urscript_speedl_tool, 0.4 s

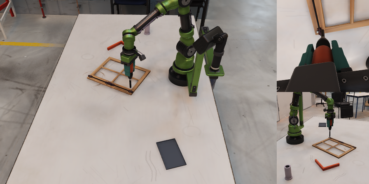R -51 893 1096, 0 100 0, 49 1 87, 37. Camera 1043, 0 69 72, 100 1 0

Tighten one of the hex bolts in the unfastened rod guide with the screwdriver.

speedl(in_tool([-0.013, -0.009, 0.020, 0.00, 0.00, 0.00]), a=5)
rq_move(255)
